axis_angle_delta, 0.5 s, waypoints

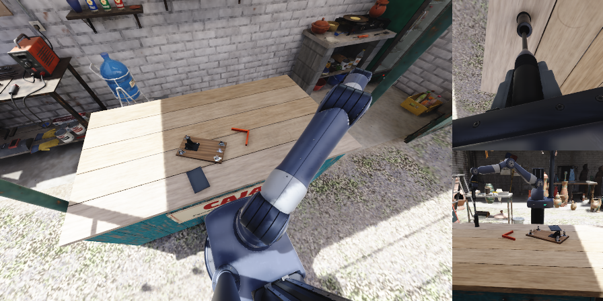R 416 -575 1050, 9 -13 -99, 81 58 0, 32. Base. Camera 9 129 1604, 54 -17 -82, -31 -95 0

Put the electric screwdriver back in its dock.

position: 0.1 0.0 -7.9; rotation: -0.90 -0.44 0.00 0.6; gripper: 0.0
base: 0.0 0.0 0.0
